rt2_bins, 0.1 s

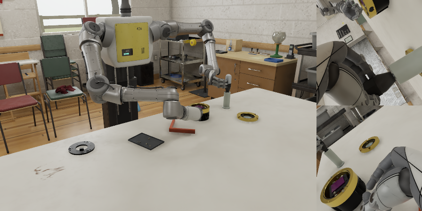R 545 101 80, -72 54 -44, 63 77 -10, 0, tips 18 40 123, 19 62 124, 7 47 80, -11 43 71. L 453 459 151, 93 33 -12, -33 94 3, 27, tips 15 -29 134, 25 -72 135, 7 -72 134, -11 -72 131. Base. Camera 1480 -739 583, -78 52 -35, 56 83 -2

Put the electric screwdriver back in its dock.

0 128 128 128 128 128 128 255 128 128 128 128 128 128 128 128 128 128 128 128 128 127 127 128 128 128 224 128 128 127 128 128 128 128 128 128 128 128 128 128 128 128
